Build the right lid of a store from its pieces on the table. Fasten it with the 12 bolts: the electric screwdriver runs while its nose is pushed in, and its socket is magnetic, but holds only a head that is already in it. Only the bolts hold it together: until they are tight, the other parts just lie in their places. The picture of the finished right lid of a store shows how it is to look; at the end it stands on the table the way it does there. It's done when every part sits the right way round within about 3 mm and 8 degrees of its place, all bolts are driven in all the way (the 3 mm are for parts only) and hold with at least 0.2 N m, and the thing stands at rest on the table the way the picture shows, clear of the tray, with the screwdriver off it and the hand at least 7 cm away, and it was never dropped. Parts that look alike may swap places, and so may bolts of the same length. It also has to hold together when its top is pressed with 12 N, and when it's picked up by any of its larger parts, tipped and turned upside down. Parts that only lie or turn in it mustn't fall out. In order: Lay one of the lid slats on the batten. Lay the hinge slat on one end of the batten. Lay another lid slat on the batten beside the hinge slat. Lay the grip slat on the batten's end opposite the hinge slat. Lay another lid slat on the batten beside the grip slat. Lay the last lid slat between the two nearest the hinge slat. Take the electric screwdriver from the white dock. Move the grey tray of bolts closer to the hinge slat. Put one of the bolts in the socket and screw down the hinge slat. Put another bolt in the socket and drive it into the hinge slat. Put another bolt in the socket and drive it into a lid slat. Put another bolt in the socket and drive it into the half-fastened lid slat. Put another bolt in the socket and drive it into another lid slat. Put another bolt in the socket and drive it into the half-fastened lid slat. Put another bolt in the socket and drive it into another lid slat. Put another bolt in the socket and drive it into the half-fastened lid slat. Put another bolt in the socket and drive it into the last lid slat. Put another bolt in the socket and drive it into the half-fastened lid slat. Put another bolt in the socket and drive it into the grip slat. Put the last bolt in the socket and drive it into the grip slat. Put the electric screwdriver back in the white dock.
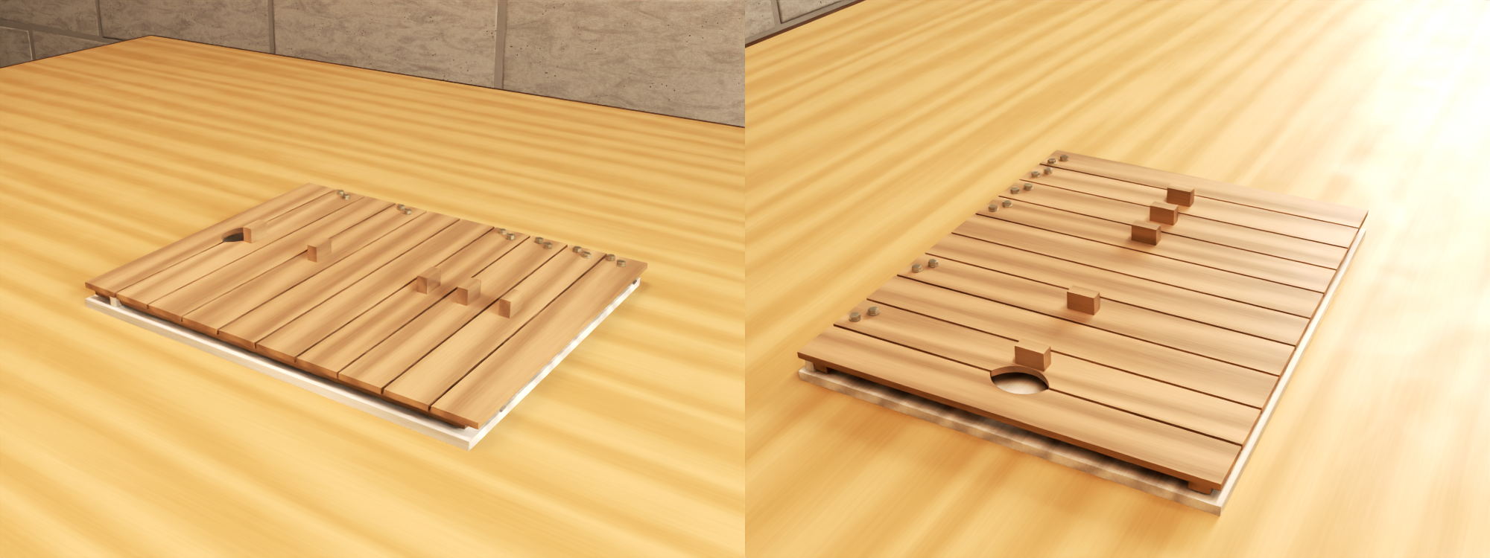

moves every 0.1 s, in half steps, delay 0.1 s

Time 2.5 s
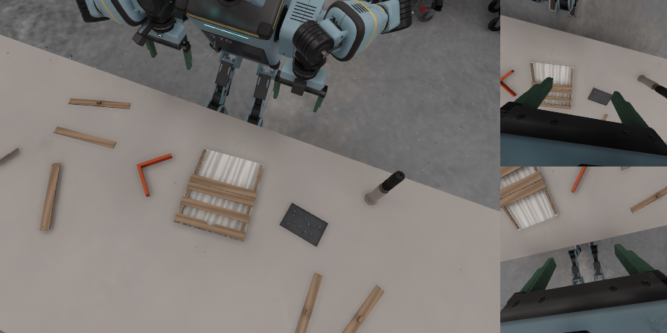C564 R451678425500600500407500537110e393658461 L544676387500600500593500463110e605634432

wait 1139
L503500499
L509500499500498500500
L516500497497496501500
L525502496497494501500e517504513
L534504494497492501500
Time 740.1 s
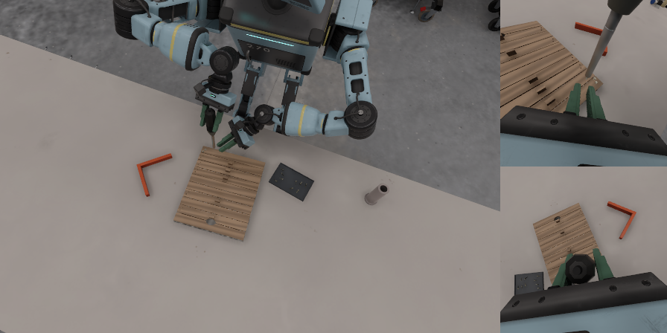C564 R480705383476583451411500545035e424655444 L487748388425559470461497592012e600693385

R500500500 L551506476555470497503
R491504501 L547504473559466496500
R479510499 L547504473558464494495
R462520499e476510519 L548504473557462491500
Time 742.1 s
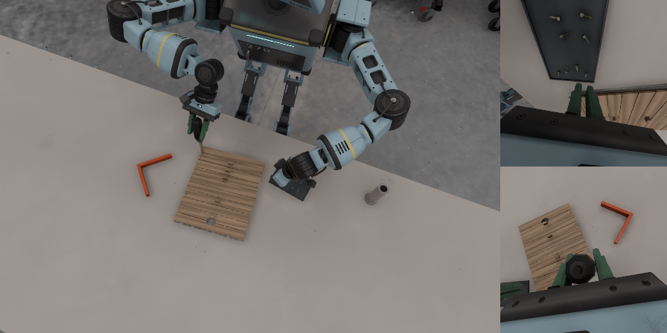C564 R468717382476583451411500545035e416662449 L538756364472593525434500425009e617682387

hold
hold
L500500500
hold
hold
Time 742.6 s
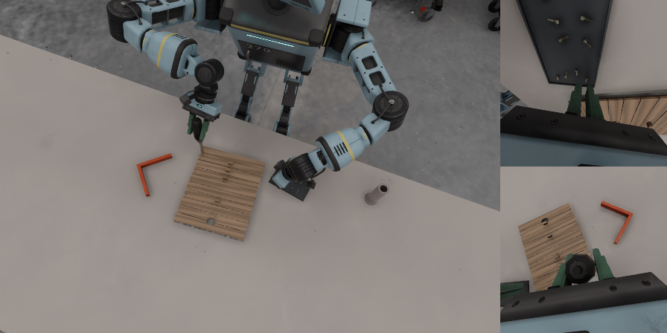C564 R468717382475583451411500545035e416662449 L538758364472593525434500425009e617683387

hold
hold
hold
hold
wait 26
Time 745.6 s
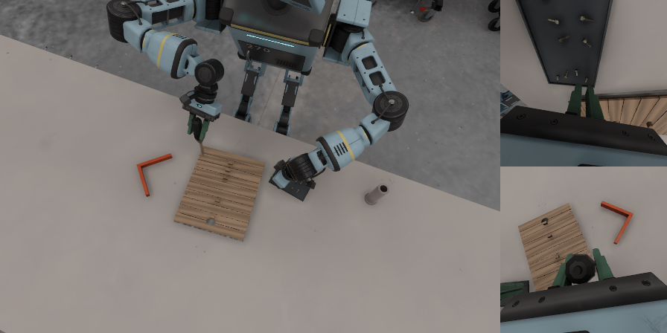C564 R468717382476583451411500545035e416662449 L538758364472593525434500425009e617683387

hold
hold
hold
hold
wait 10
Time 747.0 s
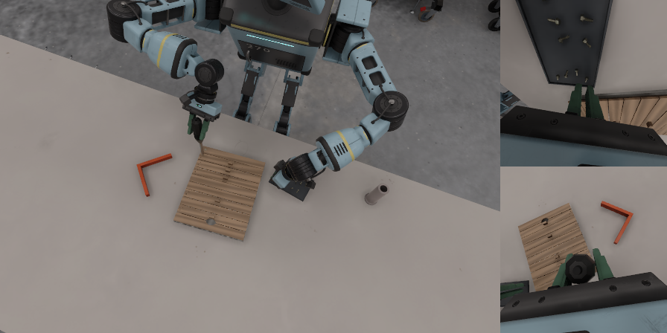C564 R468717382475583451411500545035e416662449 L538758364472593525434500425009e617683387

hold
hold
hold
hold
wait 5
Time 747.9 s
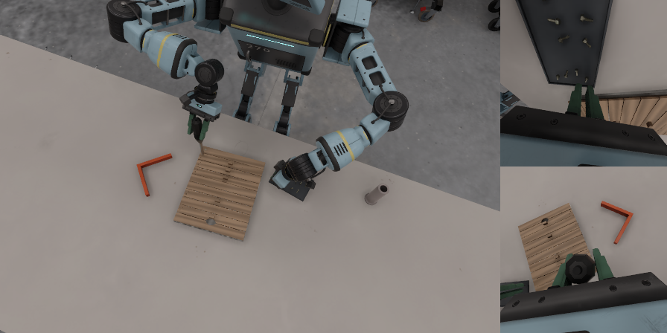C564 R468717382476583451411500545035e416662449 L538758364472593525434500425009e617683387

hold
hold
hold
hold
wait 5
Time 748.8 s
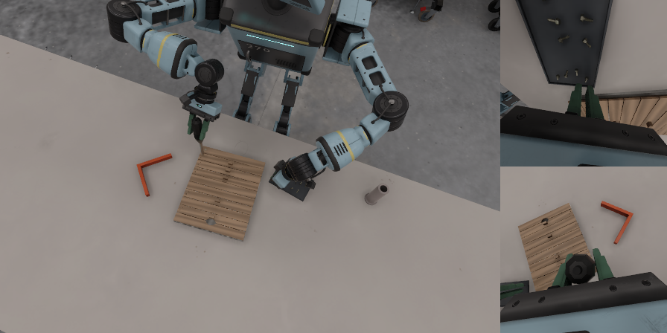C564 R468717382476583451411500545035e416662449 L538758364472593525434500425009e617683387

hold
hold
hold
hold
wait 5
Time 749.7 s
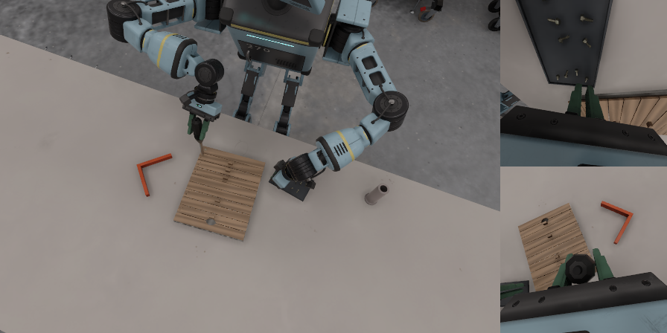C564 R468717382475583451411500545035e416662449 L538758364472593525434500425009e617683387

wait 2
L500502500
R500500500 L500504500
L500508500
R500502500 L500514500
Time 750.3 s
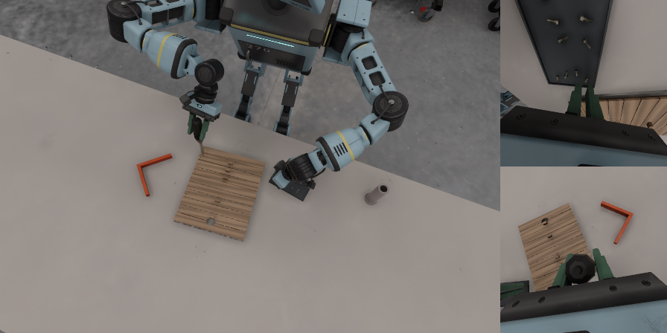C564 R468717382476583451411500545035e416662449 L538758364472593525434500425009e617683387

L499518502
L499514502
L500508500
R501500503 L500504500
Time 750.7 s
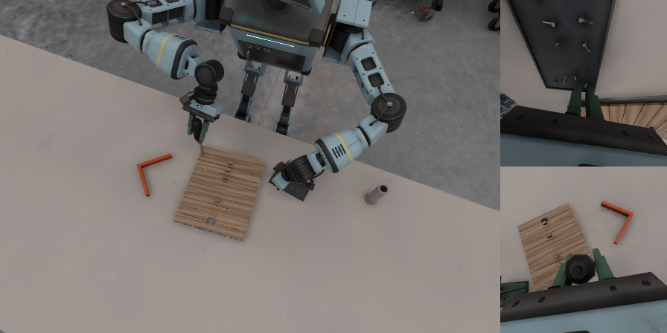C564 R468717381475583451411500545035e416663449 L538761364472593525434501425009e616685386

hold
R500500500
hold
hold
